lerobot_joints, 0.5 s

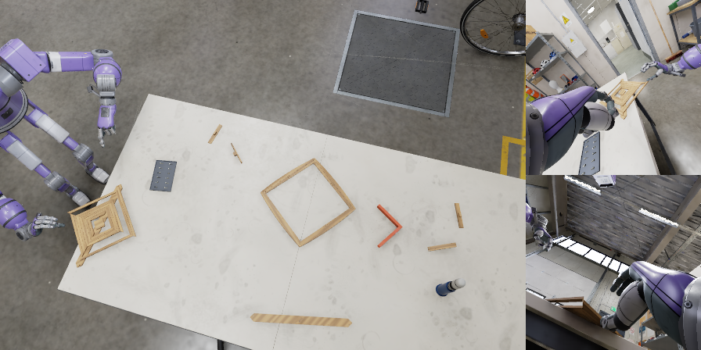R joints 33 19 0 66 -14 72 41, 513 -226 6, 83 56 0, 0 0 100, 50, tips 15 14 125, 21 79 125, 4 80 125, -12 80 122. L joints 67 54 -16 114 88 -75 -21, 500 192 164, 11 -18 -98, -52 83 -21, 0, tips 32 -78 95, 29 -110 122, 6 -40 64, -10 -38 59. Torso joints 329. Base. Camera 1581 -87 1689, -26 30 -92, 80 59 -3
{"right_j1.pos": 32.7, "right_j2.pos": 19.4, "right_j3.pos": 0.5, "right_j4.pos": 65.7, "right_j5.pos": -13.6, "right_j6.pos": 72.4, "right_j7.pos": 41.0, "right_grip.pos": 52, "right_thumb_x.pos": 15.3, "right_thumb_y.pos": 14.5, "right_thumb_z.pos": 124.5, "right_index_x.pos": 20.9, "right_index_y.pos": 79.4, "right_index_z.pos": 125.3, "right_middle_x.pos": 4.1, "right_middle_y.pos": 79.6, "right_middle_z.pos": 125.1, "right_ring_x.pos": -12.4, "right_ring_y.pos": 80.1, "right_ring_z.pos": 121.7, "left_j1.pos": 67.4, "left_j2.pos": 53.8, "left_j3.pos": -16.4, "left_j4.pos": 114.0, "left_j5.pos": 87.6, "left_j6.pos": -75.4, "left_j7.pos": -20.8, "left_grip.pos": 0, "left_thumb_x.pos": 32.4, "left_thumb_y.pos": -77.7, "left_thumb_z.pos": 94.6, "left_index_x.pos": 28.6, "left_index_y.pos": -109.9, "left_index_z.pos": 121.7, "left_middle_x.pos": 5.5, "left_middle_y.pos": -40.5, "left_middle_z.pos": 63.6, "left_ring_x.pos": -10.0, "left_ring_y.pos": -37.9, "left_ring_z.pos": 59.0, "t1.pos": 329.1, "forward.pos": 0.0, "left.pos": 0.0, "turn_left.pos": 0.0}

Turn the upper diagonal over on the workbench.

{"right_j1.pos": 42.0, "right_j2.pos": 16.1, "right_j3.pos": -2.0, "right_j4.pos": 51.8, "right_j5.pos": -14.4, "right_j6.pos": 79.9, "right_j7.pos": 38.3, "right_grip.pos": 34, "right_thumb_x.pos": 15.4, "right_thumb_y.pos": 24.0, "right_thumb_z.pos": 124.6, "right_index_x.pos": 20.9, "right_index_y.pos": 69.3, "right_index_z.pos": 125.4, "right_middle_x.pos": 4.1, "right_middle_y.pos": 69.8, "right_middle_z.pos": 125.2, "right_ring_x.pos": -12.4, "right_ring_y.pos": 70.0, "right_ring_z.pos": 121.7, "left_j1.pos": 67.4, "left_j2.pos": 53.9, "left_j3.pos": -16.4, "left_j4.pos": 114.1, "left_j5.pos": 87.6, "left_j6.pos": -75.4, "left_j7.pos": -20.8, "left_grip.pos": 0, "left_thumb_x.pos": 32.4, "left_thumb_y.pos": -78.1, "left_thumb_z.pos": 95.1, "left_index_x.pos": 28.8, "left_index_y.pos": -109.0, "left_index_z.pos": 121.5, "left_middle_x.pos": 5.5, "left_middle_y.pos": -40.5, "left_middle_z.pos": 63.5, "left_ring_x.pos": -10.0, "left_ring_y.pos": -38.0, "left_ring_z.pos": 58.9, "t1.pos": 329.1, "forward.pos": 0.1, "left.pos": 0.0, "turn_left.pos": 0.0}
